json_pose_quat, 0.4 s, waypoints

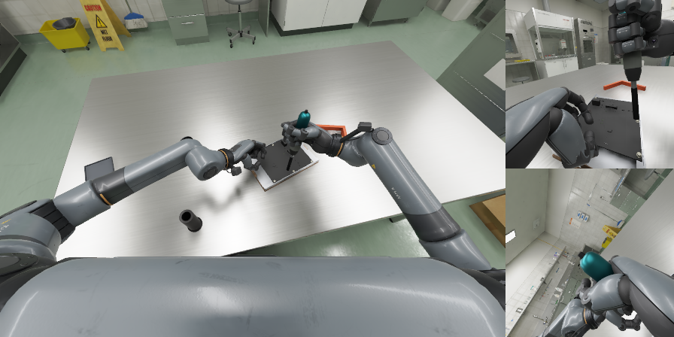R 446 -77 220, -35 93 15, 92 37 -15, 0, tips 38 59 104, 24 38 69, 6 37 68, -13 34 63. L 471 -30 54, -1 -60 -80, -92 32 -23, 1, tips 17 -34 108, 25 -59 109, 6 -44 75, -13 -40 67. Base. Head 0 60. Camera 117 0 613, 50 0 -87, 0 -100 0
{"right": {"position": [0.446, -0.077, 0.220], "rotation": [0.653, -0.411, -0.508, -0.384], "gripper": 0.000, "thumb": [0.038, 0.059, 0.104], "index": [0.024, 0.038, 0.069], "middle": [0.006, 0.037, 0.068], "ring": [-0.013, 0.034, 0.063]}, "left": {"position": [0.471, -0.030, 0.054], "rotation": [0.179, 0.522, -0.792, 0.262], "gripper": 0.001, "thumb": [0.017, -0.034, 0.108], "index": [0.025, -0.059, 0.109], "middle": [0.006, -0.044, 0.075], "ring": [-0.013, -0.040, 0.067]}, "base": [0.000, 0.000, 0.000], "head": [-0.002, 1.046]}

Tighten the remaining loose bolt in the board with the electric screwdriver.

{"right": {"position": [0.384, -0.042, 0.215], "rotation": [0.649, -0.309, -0.618, -0.317], "thumb": [0.037, 0.061, 0.104], "index": [0.024, 0.047, 0.056], "middle": [0.008, 0.044, 0.059], "ring": [-0.013, 0.042, 0.055]}, "left": {"position": [0.471, -0.031, 0.054], "rotation": [0.177, 0.522, -0.792, 0.263], "gripper": 0.000, "index": [0.024, -0.059, 0.109], "middle": [0.006, -0.044, 0.074], "ring": [-0.013, -0.040, 0.066]}, "base": [0.000, 0.000, 0.001], "head": [-0.004, 1.046]}
